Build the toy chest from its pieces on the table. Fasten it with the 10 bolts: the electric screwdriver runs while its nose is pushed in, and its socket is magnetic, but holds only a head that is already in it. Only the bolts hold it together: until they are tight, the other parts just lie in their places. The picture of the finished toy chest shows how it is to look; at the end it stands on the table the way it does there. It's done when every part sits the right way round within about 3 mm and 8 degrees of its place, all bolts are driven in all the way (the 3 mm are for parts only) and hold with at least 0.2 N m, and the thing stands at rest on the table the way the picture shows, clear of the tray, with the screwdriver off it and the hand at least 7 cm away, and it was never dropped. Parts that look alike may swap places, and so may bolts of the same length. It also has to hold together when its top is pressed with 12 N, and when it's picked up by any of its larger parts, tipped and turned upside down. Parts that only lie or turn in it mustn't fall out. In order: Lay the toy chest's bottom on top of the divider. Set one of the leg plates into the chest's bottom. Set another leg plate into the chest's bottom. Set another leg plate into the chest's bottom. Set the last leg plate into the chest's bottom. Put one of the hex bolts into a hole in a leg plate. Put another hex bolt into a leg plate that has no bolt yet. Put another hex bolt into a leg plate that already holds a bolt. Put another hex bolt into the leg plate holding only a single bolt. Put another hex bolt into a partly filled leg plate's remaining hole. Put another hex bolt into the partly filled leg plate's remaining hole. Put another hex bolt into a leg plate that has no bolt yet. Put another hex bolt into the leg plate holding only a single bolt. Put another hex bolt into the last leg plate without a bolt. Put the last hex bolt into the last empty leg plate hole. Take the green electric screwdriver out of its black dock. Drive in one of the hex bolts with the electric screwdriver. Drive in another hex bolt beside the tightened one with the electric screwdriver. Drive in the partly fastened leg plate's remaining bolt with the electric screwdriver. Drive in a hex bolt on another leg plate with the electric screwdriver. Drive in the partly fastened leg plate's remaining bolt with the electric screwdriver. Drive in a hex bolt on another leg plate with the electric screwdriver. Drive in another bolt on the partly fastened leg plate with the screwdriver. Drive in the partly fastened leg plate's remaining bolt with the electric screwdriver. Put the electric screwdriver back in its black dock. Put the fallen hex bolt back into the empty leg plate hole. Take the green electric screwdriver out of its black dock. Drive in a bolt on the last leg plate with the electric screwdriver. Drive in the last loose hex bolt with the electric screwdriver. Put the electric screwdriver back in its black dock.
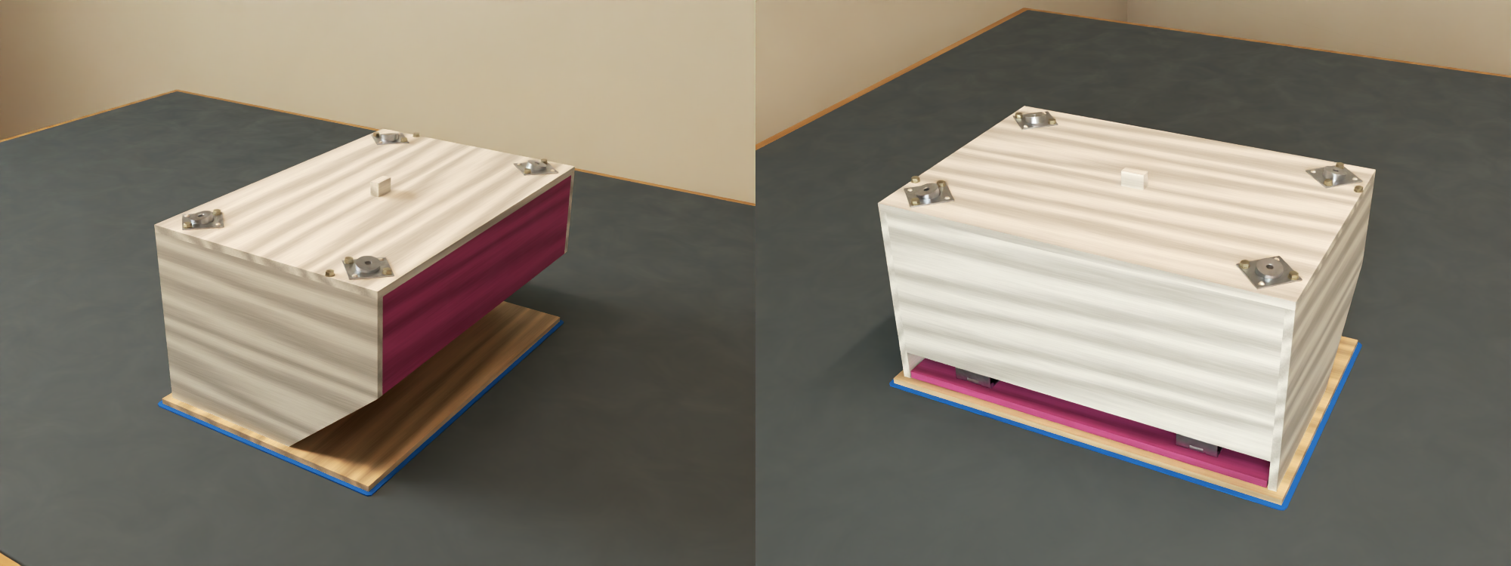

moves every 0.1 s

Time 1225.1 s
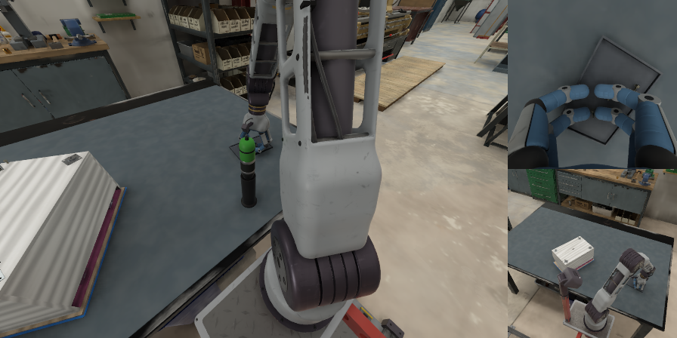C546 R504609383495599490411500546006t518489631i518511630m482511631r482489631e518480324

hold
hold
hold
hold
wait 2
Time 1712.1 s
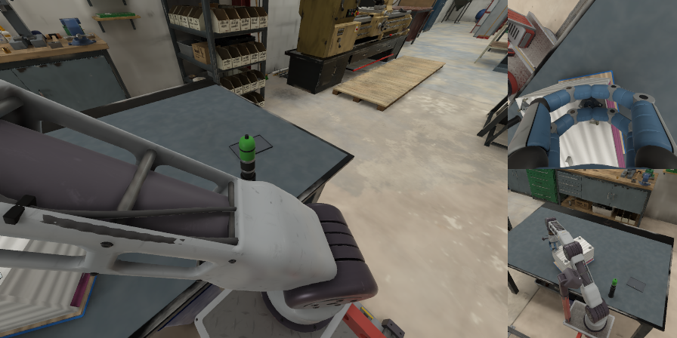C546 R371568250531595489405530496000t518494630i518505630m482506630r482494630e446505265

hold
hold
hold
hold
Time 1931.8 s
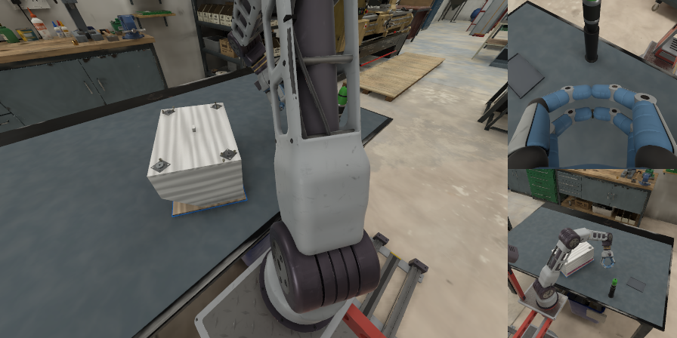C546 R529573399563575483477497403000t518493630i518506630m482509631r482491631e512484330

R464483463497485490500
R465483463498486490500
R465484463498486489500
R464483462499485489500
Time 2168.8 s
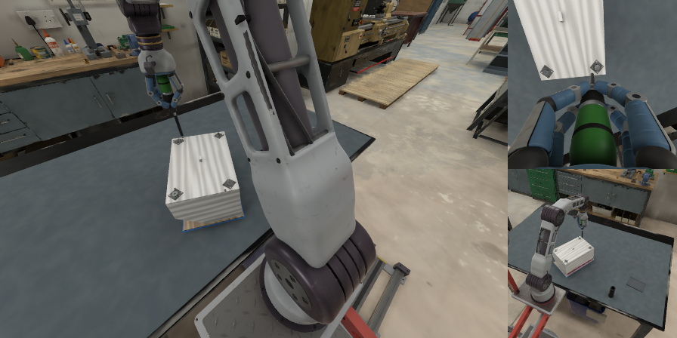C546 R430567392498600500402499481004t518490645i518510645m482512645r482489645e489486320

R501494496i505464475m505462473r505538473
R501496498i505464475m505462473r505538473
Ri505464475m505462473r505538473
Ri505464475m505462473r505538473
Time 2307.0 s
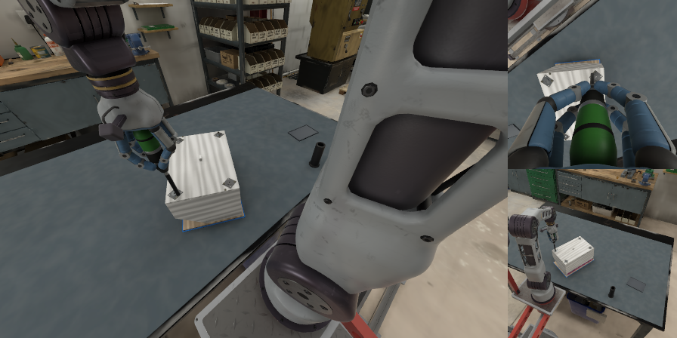C546 R450562320501600501402501481004t519490645i518510645m482512645r482489645e525463275

Ri506464475m506462474r506538473
Ri506464475m506462474r506538474
Ri506464475m506462474r506538474
Ri506464475m506462474r506538473
Ri506464475m506462474r506538473
Ri506464475m506462474r506538473
Ri506464475m506462474r506538473
Ri506464475m506462474r506538473
Ri506464475m506462474r506538474
Ri506464475m506462474r506538474
Ri506464475m506462474r506538473
Ri506464475m506462474r506538473
Ri506464475m506462474r506538473
Ri506464475m506462474r506538473
Ri506464475m506462474r506538474
Ri506464475m506462474r506538474
Ri506464475m506462474r506538473
Ri506464475m506462474r506538473
Ri506464475m506462474r506538473
Ri506464475m506462474r506538473
Ri506464475m506462474r506538473
Ri506464475m506462474r506538474
Ri506464475m506462474r506538474
Ri506464475m506462474r506538473
Ri506464475m506462474r506538473
Ri506464475m506462474r506538473
Ri506464475m506462474r506538473
Ri506464475m506462474r506538474
Ri506464475m506462474r506538474
Ri506464475m506462474r506538473
Ri506464475m506462474r506538473
Ri506464475m506462474r506538473
Ri506464475m506462474r506538473
Ri506464475m506462474r506538474
Ri506464475m506462474r506538474
Ri506464475m506462474r506538473
Ri506464475m506462474r506538473
Ri506464475m506462474r506538473
Ri506464475m506462474r506538473
Ri506464475m506462474r506538474
Ri506464475m506462474r506538474
Ri506464475m506462474r506538473
Ri506464475m506462474r506538473
Ri506464475m506462474r506538473
Ri506464475m506462474r506538473
Ri506464475m506462474r506538474
Ri506464475m506462474r506538474
Ri506464475m506462474r506538473
Ri506464475m506462474r506538473
Ri506464475m506462474r506538473
Ri506464475m506462474r506538473
Ri506464475m506462474r506538474
Ri506464475m506462474r506538474
Ri506464475m506462474r506538473
Ri506464475m506462474r506538473
Ri506464475m506462474r506538473
Ri506464475m506462474r506538473
Ri506464475m506462474r506538474
Ri506464475m506462474r506538474
Ri506464475m506462474r506538473
Ri506464475m506462474r506538473
Ri506464475m506462474r506538473
Ri506464475m506462474r506538473
Ri506464475m506462474r506538474
Ri506464475m506462474r506538474
Ri506464475m506462474r506538473
Ri506464475m506462474r506538473
Ri506464475m506462474r506538473
Ri506464475m506462474r506538473
Ri506464475m506462474r506538474
Ri506464475m506462474r506538474
Ri506464475m506462474r506538473
Ri506464475m506462474r506538473
Ri506464475m506462474r506538473
Ri506464475m506462474r506538473
Ri506464475m506462474r506538474
Ri506464475m506462474r506538474
Ri506464475m506462474r506538473
Ri506464475m506462474r506538473
Ri506464475m506462474r506538473
Ri506464475m506462474r506538473
Ri506464475m506462474r506538474
Ri506464475m506462474r506538474
Ri506464475m506462474r506538473
Ri506464475m506462474r506538473
Ri506464475m506462474r506538473
Ri506464475m506462474r506538473
Ri506464475m506462474r506538474
Ri506464475m506462474r506538474
Ri506464475m506462474r506538473
Ri506464475m506462474r506538473
Ri506464475m506462474r506538473
Ri506464475m506462474r506538473
Ri506464475m506462474r506538474
Ri506464475m506462474r506538474
Ri506464475m506462474r506538473
Ri506464475m506462474r506538473
Ri506464475m506462474r506538473
Ri506464475m506462474r506538473
Ri506464475m506462474r506538474
Ri506464475m506462474r506538474
Ri506464475m506462474r506538473
Ri506464475m506462474r506538473
Ri506464475m506462474r506538473
Ri506464475m506462474r506538473
R500500500i506464475m506462474r506538474
Ri506464475m506462474r506538474
Ri506464475m506462474r506538473
Ri506464475m506462474r506538473
Ri506464475m506462474r506538473
Ri506464475m506462474r506538473
Ri506464475m506462474r506538474
Ri506464475m506462474r506538474
Ri506464475m506462474r506538473
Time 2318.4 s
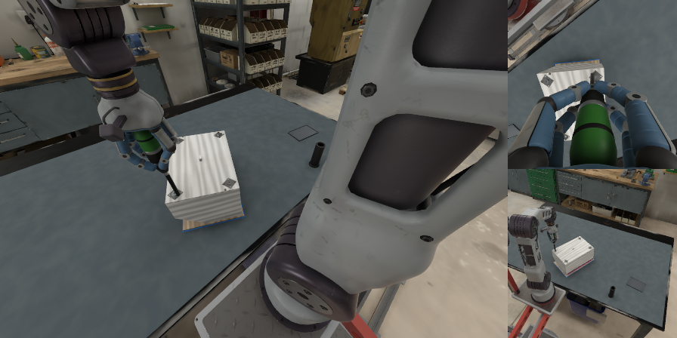C546 R446568323501600501402501481004t519490645i518510645m482512645r482489645e520470278

Ri506464475m506462474r506538473
Ri506464475m506462474r506538473
Ri506464475m506462474r506538473
Ri506464475m506462474r506538474
Ri506464475m506462474r506538474
Ri506464475m506462474r506538473
Ri506464475m506462474r506538473
Ri506464475m506462474r506538473
Ri506464475m506462474r506538473
Ri506464475m506462474r506538473
Ri506464475m506462474r506538474
Ri506464475m506462474r506538474
Ri506464475m506462474r506538473
Ri506464475m506462474r506538473
Ri506464475m506462474r506538473
Ri506464475m506462474r506538473
Ri506464475m506462474r506538473
Ri506464475m506462474r506538474
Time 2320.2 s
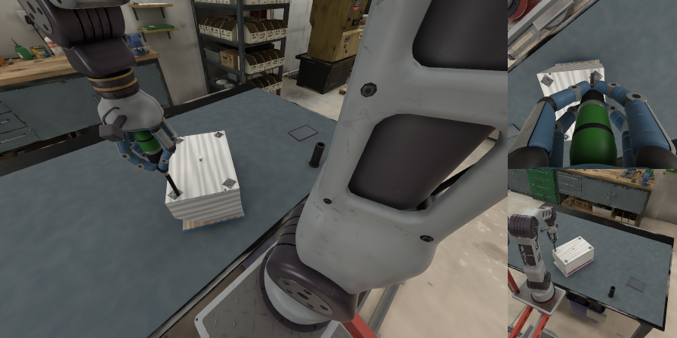C546 R446568323501600501402501481004t519490645i518510645m482512645r482489645e520470278

Ri506464475m506462474r506538474
Ri506464475m506462474r506538473
Ri506464475m506462474r506538473
Ri506464475m506462474r506538473
Ri506464475m506462474r506538473
Ri506464475m506462474r506538473
Ri506464475m506462474r506538474
Ri506464475m506462474r506538474
Ri506464475m506462474r506538473
Ri506464475m506462474r506538473
Ri506464475m506462474r506538473
Ri506464475m506462474r506538473
Ri506464475m506462474r506538473
Ri506464475m506462474r506538473
Ri506464475m506462474r506538474
Ri506464475m506462474r506538474
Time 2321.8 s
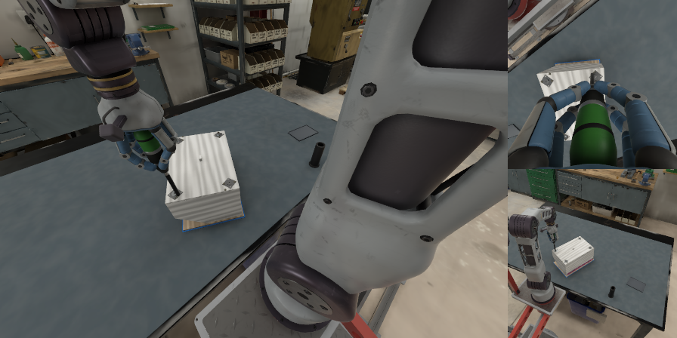C546 R446568323501600501402501481004t519490645i518510645m482512645r482489645e520470278

Ri506464475m506462474r506538473
Ri506464475m506462474r506538473
Ri506464475m506462474r506538473
Ri506464475m506462474r506538473
Ri506464475m506462474r506538473
Ri506464475m506462474r506538474
Ri506464475m506462474r506538474
Ri506464475m506462474r506538473
Ri506464475m506462474r506538473
Ri506464475m506462474r506538473
Ri506464475m506462474r506538473
Ri506464475m506462474r506538473
Ri506464475m506462474r506538474
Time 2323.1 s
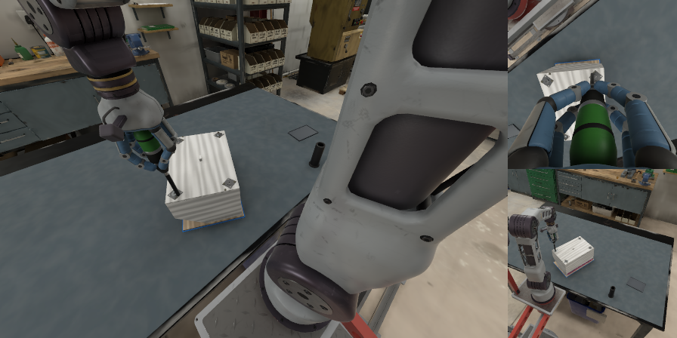C546 R446568323501600501402501481004t519490645i518510645m482512645r482489645e520470278

Ri506464475m506462474r506538474
Ri506464475m506462474r506538473
Ri506464475m506462474r506538473
Ri506464475m506462474r506538473
Ri506464475m506462474r506538473
Ri506464475m506462474r506538474
Ri506464475m506462474r506538474
Ri506464475m506462474r506538473
Ri506464475m506462474r506538473
Ri506464475m506462474r506538473
Ri506464475m506462474r506538473
Ri506464475m506462474r506538474
Ri506464475m506462474r506538474
Ri506464475m506462474r506538473
Ri506464475m506462474r506538473
Ri506464475m506462474r506538473
Ri506464475m506462474r506538473
Ri506464475m506462474r506538473
Ri506464475m506462474r506538474
Ri506464475m506462474r506538474
Ri506464475m506462474r506538473
Ri506464475m506462474r506538473
Ri506464475m506462474r506538473
Ri506464475m506462474r506538473
Ri506464475m506462474r506538473
Ri506464475m506462474r506538474
Ri506464475m506462474r506538474
Ri506464475m506462474r506538473
Ri506464475m506462474r506538473
Ri506464475m506462474r506538473
Ri506464475m506462474r506538473
Ri506464475m506462474r506538473
Ri506464475m506462474r506538474
Ri506464475m506462474r506538474
Ri506464475m506462474r506538473
Ri506464475m506462474r506538473
Ri506464475m506462474r506538473
Ri506464475m506462474r506538473
Ri506464475m506462474r506538473
Ri506464475m506462474r506538474
Ri506464475m506462474r506538474
Ri506464475m506462474r506538473
Ri506464475m506462474r506538473
Ri506464475m506462474r506538473
Ri506464475m506462474r506538473
Ri506464475m506462474r506538473
Ri506464475m506462474r506538474
Ri506464475m506462474r506538474
Ri506464475m506462474r506538473
Ri506464475m506462474r506538473
Ri506464475m506462474r506538473
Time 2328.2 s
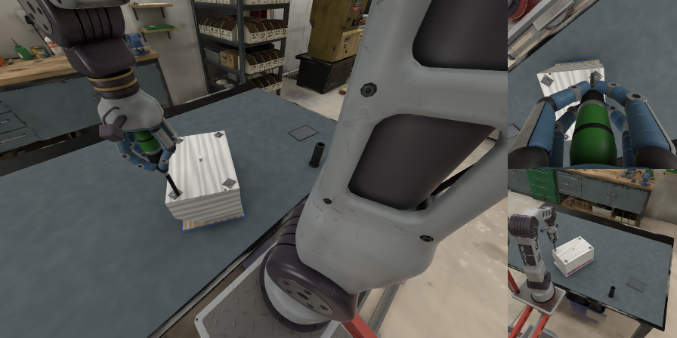C546 R446568323501600501402501481004t519490645i518510645m482512645r482489645e520470278

Ri506464475m506462474r506538473
Ri506464475m506462474r506538474
Ri506464475m506462474r506538474
Ri506464475m506462474r506538473
Ri506464475m506462474r506538473
Ri506464475m506462474r506538473
Ri506464475m506462474r506538473
Ri506464475m506462474r506538473
Ri506464475m506462474r506538474
Ri506464475m506462474r506538474
Ri506464475m506462474r506538473
Ri506464475m506462474r506538473
Ri506464475m506462474r506538473
Ri506464475m506462474r506538473
Ri506464475m506462474r506538473
Ri506464475m506462474r506538474
Ri506464475m506462474r506538474
Ri506464475m506462474r506538473
Ri506464475m506462474r506538473
Ri506464475m506462474r506538473
Ri506464475m506462474r506538473
Ri506464475m506462474r506538474
Ri506464475m506462474r506538474
Ri506464475m506462474r506538473
Ri506464475m506462474r506538473
Ri506464475m506462474r506538473
Ri506464475m506462474r506538473
Ri506464475m506462474r506538473
Ri506464475m506462474r506538474
Ri506464475m506462474r506538474
Ri506464475m506462474r506538473
Ri506464475m506462474r506538473
Ri506464475m506462474r506538473
Ri506464475m506462474r506538473
Ri506464475m506462474r506538473
Ri506464475m506462474r506538474
Ri506464475m506462474r506538474
Ri506464475m506462474r506538473
Ri506464475m506462474r506538473
R501499500i506464475m506462474r506538473
R502500500i506464475m506462474r506538473
R503500500i506464475m506462474r506538474
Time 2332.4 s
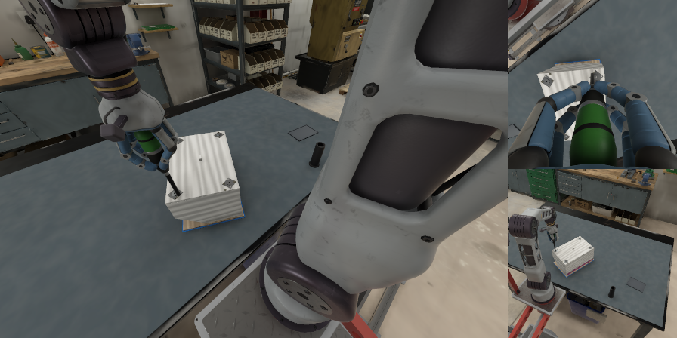C546 R447569323501600501402501481004t519490645i518510645m482512645r482489645e521469278

R504499500i506464475m506462474r506538474
R504499500i506464475m506462474r506538473
R503498501i506464475m506462474r506538473
R502499501i506464475m506462474r506538473
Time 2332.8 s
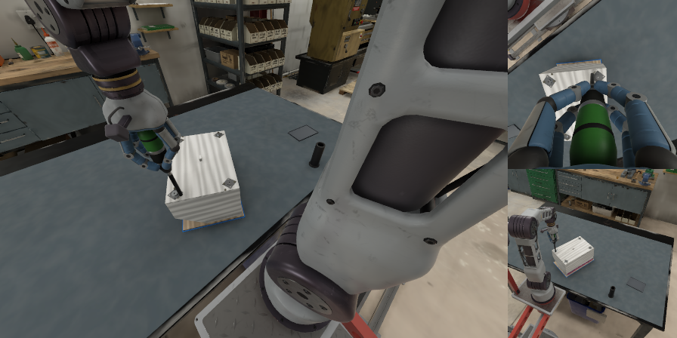C546 R448568323501600501402501481004t519490645i518510645m482512645r482489645e522469277

R502499500i506464475m506462474r506538473
R502499500i506464475m506462474r506538474
Ri506464475m506462474r506538474
Ri506464475m506462474r506538473
Ri506464475m506462474r506538473
Ri506464475m506462474r506538473
Ri506464475m506462474r506538473
Ri506464475m506462474r506538474
Ri506464475m506462474r506538474
Ri506464475m506462474r506538473
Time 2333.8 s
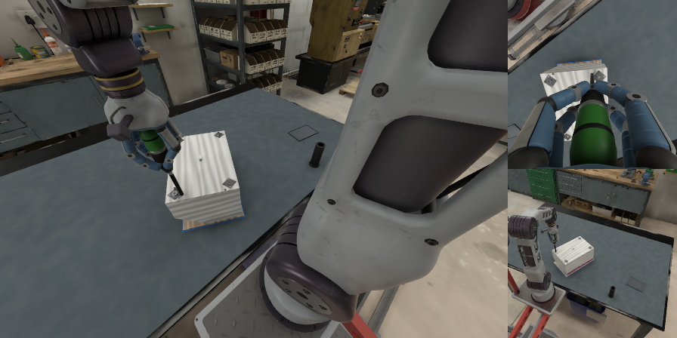C546 R449568323501600501402501481004t519490645i518510645m482512645r482489645e522469277

Ri506464475m506462474r506538473
Ri506464475m506462474r506538473
Ri506464475m506462474r506538474
Ri506464475m506462474r506538474
Ri506464475m506462474r506538473
Ri506464475m506462474r506538473
Ri506464475m506462474r506538473
Ri506464475m506462474r506538473
Ri506464475m506462474r506538474
Ri506464475m506462474r506538474
Ri506464475m506462474r506538473
Ri506464475m506462474r506538473
Ri506464475m506462474r506538473
Ri506464475m506462474r506538474
Ri506464475m506462474r506538474
Ri506464475m506462474r506538473
Ri506464475m506462474r506538473
Ri506464475m506462474r506538473
Ri506464475m506462474r506538474
Ri506464475m506462474r506538474
Ri506464475m506462474r506538473
Ri506464475m506462474r506538473
Ri506464475m506462474r506538473
Ri506464475m506462474r506538474
Ri506464475m506462474r506538474
Ri506464475m506462474r506538473
Ri506464475m506462474r506538473
Ri506464475m506462474r506538473
Ri506464475m506462474r506538474
Ri506464475m506462474r506538474
Ri506464475m506462474r506538473
Ri506464475m506462474r506538473
Ri506464475m506462474r506538473
Ri506464475m506462474r506538474
Ri506464475m506462474r506538474
Ri506464475m506462474r506538473
Ri506464475m506462474r506538473
Ri506464475m506462474r506538473
Ri506464475m506462474r506538474
Ri506464475m506462474r506538474
Ri506464475m506462474r506538473
Ri506464475m506462474r506538473
Ri506464475m506462474r506538473
Ri506464475m506462474r506538474
Ri506464475m506462474r506538474
Ri506464475m506462474r506538473
Ri506464475m506462474r506538473
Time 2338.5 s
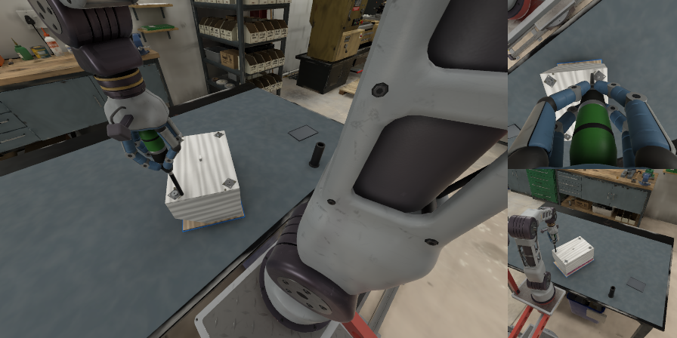C546 R449568323501600501402501481004t519490645i518510645m482512645r482489645e522469277

Ri506464475m506462474r506538473
Ri506464475m506462474r506538474
Ri506464475m506462474r506538474
Ri506464475m506462474r506538473
Ri506464475m506462474r506538473
Ri506464475m506462474r506538473
Ri506464475m506462474r506538474
Ri506464475m506462474r506538474
Ri506464475m506462474r506538473
Ri506464475m506462474r506538473
Ri506464475m506462474r506538473
Ri506464475m506462474r506538474
Ri506464475m506462474r506538474
Ri506464475m506462474r506538473
Ri506464475m506462474r506538473
Ri506464475m506462474r506538473
Ri506464475m506462474r506538474
Ri506464475m506462474r506538474
Ri506464475m506462474r506538473
Ri506464475m506462474r506538473
Ri506464475m506462474r506538473
Ri506464475m506462474r506538474
Ri506464475m506462474r506538474
Ri506464475m506462474r506538473
Ri506464475m506462474r506538473
Ri506464475m506462474r506538473
Ri506464475m506462474r506538474
Ri506464475m506462474r506538474
Ri506464475m506462474r506538473
Ri506464475m506462474r506538473
Ri506464475m506462474r506538473
Ri506464475m506462474r506538474
Ri506464475m506462474r506538474
Ri506464475m506462474r506538473
Ri506464475m506462474r506538473
Ri506464475m506462474r506538473
Ri506464475m506462474r506538474
Ri506464475m506462474r506538474
Ri506464475m506462474r506538473
R501499501i506464475m506462474r506538473
R502499502i506464475m506462474r506538473
R503500504i506464475m506462474r506538474
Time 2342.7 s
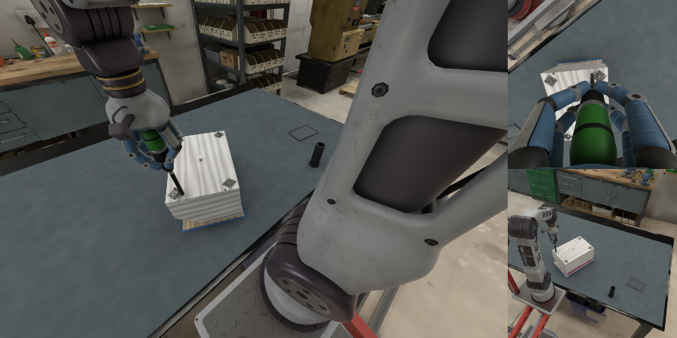C546 R449568324501600501402501481004t519490645i518510645m482512645r482489645e522469277

R504500504i506464475m506462474r506538474
R504499505i506464475m506462474r506538473
R504499505i506464475m506462474r506538473
R504499505i506464475m506462474r506538473
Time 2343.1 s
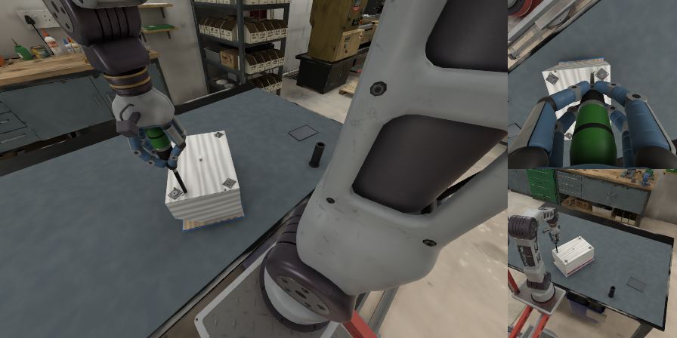C546 R451569326501600501402501481004t519490645i518510645m482512645r482489645e522469277

R504499505i506464475m506462474r506538474
R504499506i506464475m506462474r506538474
R503499506i506464475m506462474r506538473
R503499505i506464475m506462474r506538473
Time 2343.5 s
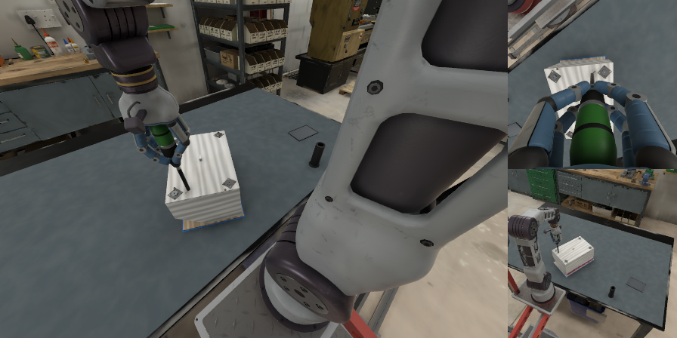C546 R452569328501600501402501481004t519490645i518510645m482512645r482489645e522469277

R504499505i506464475m506462474r506538473
R504499505i506464475m506462474r506538474
R504499505i506464475m506462474r506538474
R504499504i506464475m506462474r506538473
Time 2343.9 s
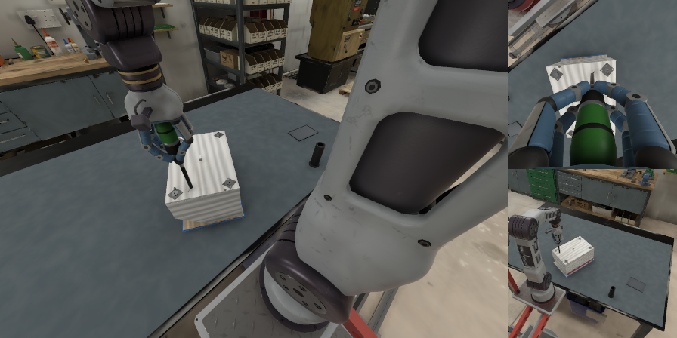C546 R454569330501600501402501481004t519490645i518510645m482512645r482489645e523469277

R504499504i506464475m506462474r506538473
R504499505i506464475m506462474r506538473
R503499505i506464475m506462474r506538474
R503499504i506464475m506462474r506538474
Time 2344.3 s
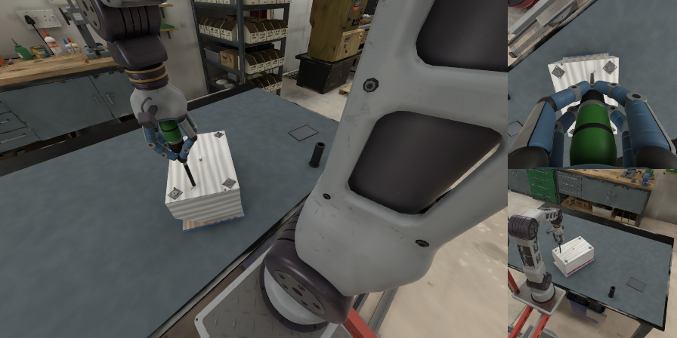C546 R455569332501600501402501481004t519490645i518510645m482512645r482489645e523469277

R502499502i506464475m506462474r506538473
R501500501i506464475m506462474r506538473
Ri506464475m506462474r506538473
Ri506464475m506462474r506538473
Ri506464475m506462474r506538474
Ri506464475m506462474r506538474
Ri506464475m506462474r506538473
Ri506464475m506462474r506538473
Ri506464475m506462474r506538473
Ri506464475m506462474r506538473
Ri506464475m506462474r506538474
Ri506464475m506462474r506538474
Ri506464475m506462474r506538473
Ri506464475m506462474r506538473
Ri506464475m506462474r506538473
Ri506464475m506462474r506538473
Ri506464475m506462474r506538474
Ri506464475m506462474r506538474
Ri506464475m506462474r506538473
Ri506464475m506462474r506538473
Ri506464475m506462474r506538473
Ri506464475m506462474r506538473
Ri506464475m506462474r506538474
Ri506464475m506462474r506538474
Ri506464475m506462474r506538473
Ri506464475m506462474r506538473
Ri506464475m506462474r506538473
Ri506464475m506462474r506538473
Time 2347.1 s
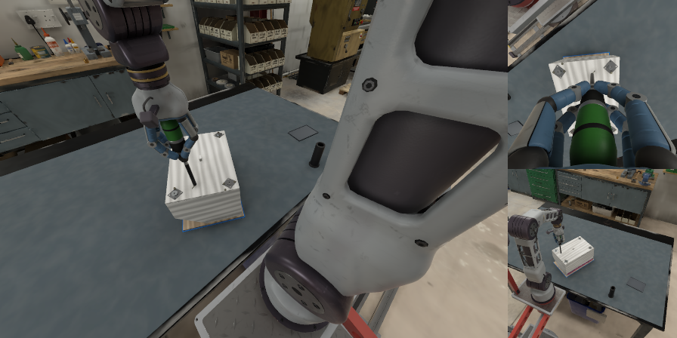C546 R455569332501600501402501481004t519490645i518510645m482512645r482489645e523469277

Ri506464475m506462474r506538474
Ri506464475m506462474r506538474
Ri506464475m506462474r506538473
Ri506464475m506462474r506538473
Ri506464475m506462474r506538473
Ri506464475m506462474r506538473
Ri506464475m506462474r506538473
Ri506464475m506462474r506538474
Ri506464475m506462474r506538474
Ri506464475m506462474r506538473
Ri506464475m506462474r506538473
Ri506464475m506462474r506538473
Ri506464475m506462474r506538473
Ri506464475m506462474r506538474
Ri506464475m506462474r506538474
Ri506464475m506462474r506538473
Ri506464475m506462474r506538473
Ri506464475m506462474r506538473
Ri506464475m506462474r506538473
Ri506464475m506462474r506538474
Ri506464475m506462474r506538474
Ri506464475m506462474r506538473
Ri506464475m506462474r506538473
Ri506464475m506462474r506538473
Ri506464475m506462474r506538473
Ri506464475m506462474r506538473
Ri506464475m506462474r506538474
Ri506464475m506462474r506538474
R500499501i506464475m506462474r506538473
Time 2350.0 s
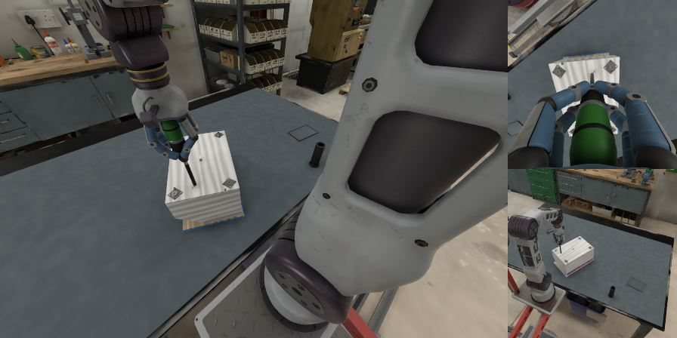C546 R455569332501600501402501481004t519490645i518510645m482512645r482489645e523469277

R500498501i506464475m506462474r506538473
R500497500i506464475m506462474r506538473
R500496499i506464475m506462474r506538474
R500496500i506464475m506462474r506538474
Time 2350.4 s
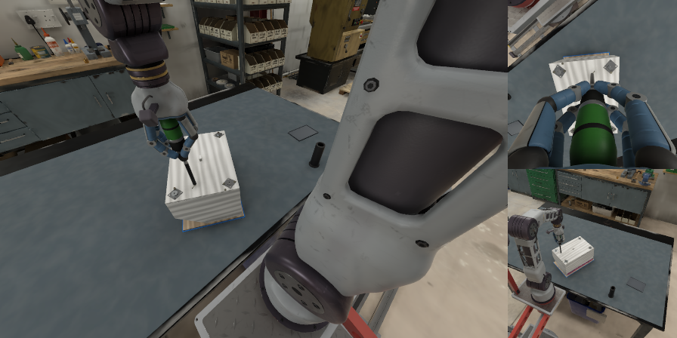C546 R455568332501600501402501481004t519490645i518510645m482512645r482489645e523469277

R500496501i506464475m506462474r506538473
Ri506464475m506462474r506538473
R500498500i506464475m506462474r506538473
Ri506464475m506462474r506538474
Ri506464475m506462474r506538474
Ri506464475m506462474r506538473
Ri506464475m506462474r506538473
Ri506464475m506462474r506538473
Ri506464475m506462474r506538474
Ri506464475m506462474r506538474
Ri506464475m506462474r506538473
Ri506464475m506462474r506538473
Ri506464475m506462474r506538473
Ri506464475m506462474r506538474
Ri506464475m506462474r506538474
Ri506464475m506462474r506538473
Ri506464475m506462474r506538473
Ri506464475m506462474r506538473
Ri506464475m506462474r506538474
Ri506464475m506462474r506538474
Ri506464475m506462474r506538473
Ri506464475m506462474r506538473
Ri506464475m506462474r506538473
Ri506464475m506462474r506538474
Ri506464475m506462474r506538474
Ri506464475m506462474r506538473
Ri506464475m506462474r506538473
Ri506464475m506462474r506538473
Ri506464475m506462474r506538474
Ri506464475m506462474r506538474
Ri506464475m506462474r506538473
Ri506464475m506462474r506538473
Ri506464475m506462474r506538473
Ri506464475m506462474r506538474
Ri506464475m506462474r506538474
Ri506464475m506462474r506538473
Ri506464475m506462474r506538473
Ri506464475m506462474r506538473
Ri506464475m506462474r506538474
Ri506464475m506462474r506538474
Ri506464475m506462474r506538473
Ri506464475m506462474r506538473
Ri506464475m506462474r506538473
Ri506464475m506462474r506538474
Ri506464475m506462474r506538474
Ri506464475m506462474r506538473
Ri506464475m506462474r506538473
Ri506464475m506462474r506538473
Ri506464475m506462474r506538474
Ri506464475m506462474r506538474
Ri506464475m506462474r506538473
Ri506464475m506462474r506538473
Ri506464475m506462474r506538473
Ri506464475m506462474r506538474
Ri506464475m506462474r506538474
Ri506464475m506462474r506538473
Ri506464475m506462474r506538473
Ri506464475m506462474r506538473
Ri506464475m506462474r506538474
Ri506464475m506462474r506538474
Ri506464475m506462474r506538473
Ri506464475m506462474r506538473
Ri506464475m506462474r506538473
Ri506464475m506462474r506538474
Ri506464475m506462474r506538474
Ri506464475m506462474r506538473
Ri506464475m506462474r506538473
Ri506464475m506462474r506538473
Ri506464475m506462474r506538474
Ri506464475m506462474r506538474
Ri506464475m506462474r506538473
Ri506464475m506462474r506538473
Ri506464475m506462474r506538473
Ri506464475m506462474r506538474
Ri506464475m506462474r506538474
Ri506464475m506462474r506538473
Ri506464475m506462474r506538473
Ri506464475m506462474r506538473
Ri506464475m506462474r506538474
Ri506464475m506462474r506538474
Ri506464475m506462474r506538473
Ri506464475m506462474r506538473
Ri506464475m506462474r506538473
Ri506464475m506462474r506538474
Ri506464475m506462474r506538474
Ri506464475m506462474r506538473
Ri506464475m506462474r506538473
Ri506464475m506462474r506538473
Ri506464475m506462474r506538474
Ri506464475m506462474r506538474
Ri506464475m506462474r506538473
Ri506464475m506462474r506538473
Ri506464475m506462474r506538473
Ri506464475m506462474r506538474
R500498501i506464475m506462474r506538474
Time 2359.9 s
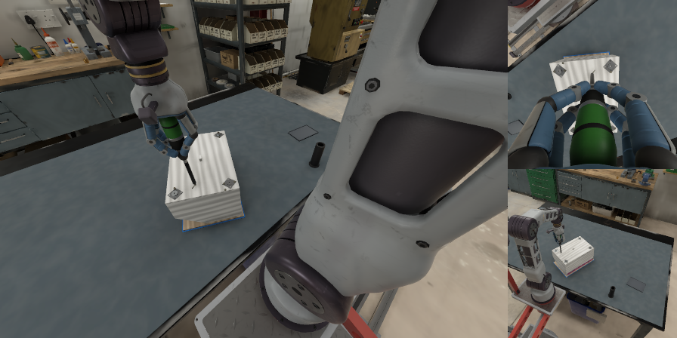C546 R455567332501600501402501481004t519490645i518510645m482512645r482489645e523469277

R500496502i506464475m506462474r506538473
R499494504i506464475m506462474r506538473
R499493505i506464475m506462474r506538473
R499493505i506464475m506462474r506538474
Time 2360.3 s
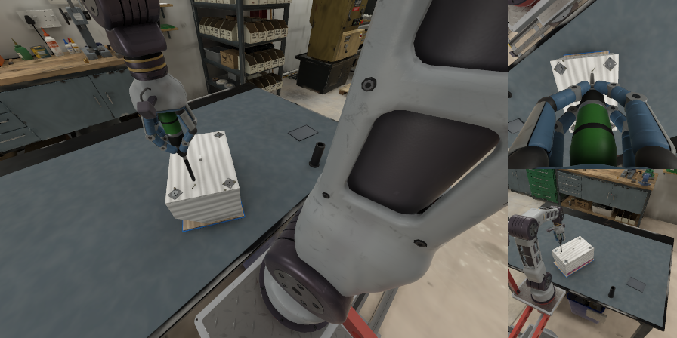C546 R455565334501600501402501481004t519490645i518510645m482512645r482489645e523469277

R499493503i506464475m506462474r506538474
R499495502i506464475m506462474r506538473
R499497502i506464475m506462474r506538473
Ri506464475m506462474r506538474
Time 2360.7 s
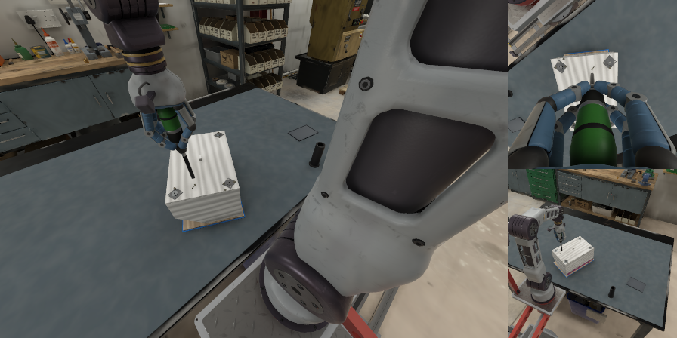C546 R455564335501600501402501481004t519490645i518510645m482512645r482489645e522469277

Ri506464475m506462474r506538474
Ri506464475m506462474r506538473
Ri506464475m506462474r506538473
Ri506464475m506462474r506538473
Ri506464475m506462474r506538474
Ri506464475m506462474r506538474
Ri506464475m506462474r506538473
Ri506464475m506462474r506538473
Ri506464475m506462474r506538473
Ri506464475m506462474r506538474
Ri506464475m506462474r506538474
Ri506464475m506462474r506538473
Ri506464475m506462474r506538473
Ri506464475m506462474r506538474
Ri506464475m506462474r506538474
Ri506464475m506462474r506538473
Ri506464475m506462474r506538473
Ri506464475m506462474r506538474
Ri506464475m506462474r506538474
Ri506464475m506462474r506538473
Ri506464475m506462474r506538473
Ri506464475m506462474r506538473
Ri506464475m506462474r506538474
Ri506464475m506462474r506538474
Ri506464475m506462474r506538473
Ri506464475m506462474r506538473
Ri506464475m506462474r506538474
Ri506464475m506462474r506538474
Ri506464475m506462474r506538473
Ri506464475m506462474r506538473
Ri506464475m506462474r506538474
Ri506464475m506462474r506538474
Ri506464475m506462474r506538473
Ri506464475m506462474r506538473
Ri506464475m506462474r506538474
Ri506464475m506462474r506538474
Ri506464475m506462474r506538473
Ri506464475m506462474r506538473
Ri506464475m506462474r506538474
Ri506464475m506462474r506538474
Ri506464475m506462474r506538473
Ri506464475m506462474r506538473
Ri506464475m506462474r506538473
Ri506464475m506462474r506538474
Ri506464475m506462474r506538474
Ri506464475m506462474r506538473
Ri506464475m506462474r506538473
Ri506464475m506462474r506538474
Ri506464475m506462474r506538474
Ri506464475m506462474r506538473
Ri506464475m506462474r506538473
Ri506464475m506462474r506538474
Ri506464475m506462474r506538474
Ri506464475m506462474r506538473
Ri506464475m506462474r506538473
Ri506464475m506462474r506538474
Ri506464475m506462474r506538474
Ri506464475m506462474r506538473
Ri506464475m506462474r506538473
Ri506464475m506462474r506538474
Ri506464475m506462474r506538474
Ri506464475m506462474r506538473
Ri506464475m506462474r506538473
Ri506464475m506462474r506538474
Ri506464475m506462474r506538474
Ri506464475m506462474r506538473
Ri506464475m506462474r506538473
Ri506464475m506462474r506538474
Ri506464475m506462474r506538474
Ri506464475m506462474r506538473
R501498500i506464475m506462474r506538473
R502497500i506464475m506462474r506538474
R504495501500501500500i506464475m506462474r506538474
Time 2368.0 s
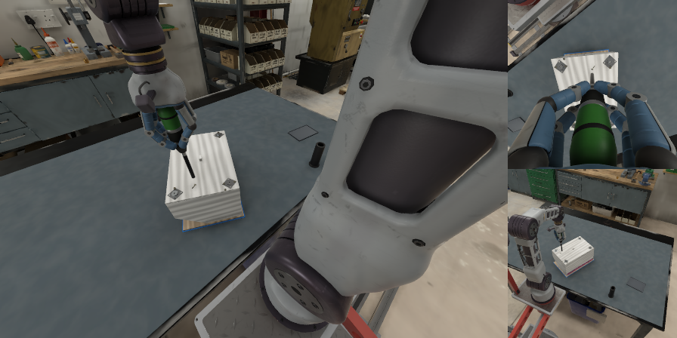C546 R455563335501600501402501481004t519490645i518510645m482512645r482489645e523469277

R510492505500504500500i506464475m506462474r506538473
R518490511500508500500i506464475m506462474r506538473
R528491516500511500500i506464475m506462474r506538474
R537493520500514500500i506464475m506462474r506538474
